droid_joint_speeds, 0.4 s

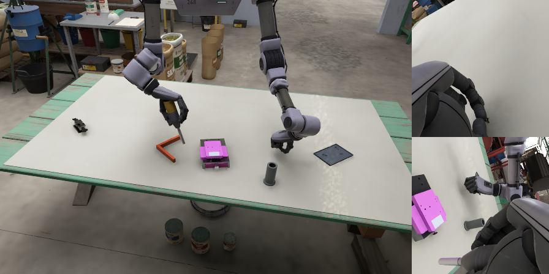R joints 1 2 117 49 -96 -96, 438 -139 237, 46 18 -87, -23 97 8, 24, tips 15 25 124, 22 64 125, 5 64 125, -12 59 122, -31 59 109. L joints 22 7 49 25 -104 -151, 372 309 24, 0 0 -100, 83 56 0, 0, tips 16 -40 107, 21 -51 109, 5 -44 65, -12 -41 58, -27 -39 53. Torso joints 605. Base. Camera 1378 -104 827, -81 7 -58, 7 100 1

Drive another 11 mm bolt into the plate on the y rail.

[0.00, 0.00, 0.00, 0.00, 0.00, 0.00, 0.90, 0.000, 0.000, 0.000, 0.000, 0.000, 0.000, 0.000, 0.000, 0.000, 0.000, 0.000, 0.000, 0.000, 0.000, 0.000, -0.05, 0.01, 0.14, 0.02, -0.08, 0.04, 1.00, 0.000, 0.000, 0.000, 0.000, 0.000, 0.000, 0.000, 0.000, 0.000, 0.000, -0.002, -0.002, 0.000, 0.000, 0.000, 0.000, 0.000, 0.000, 0.000]
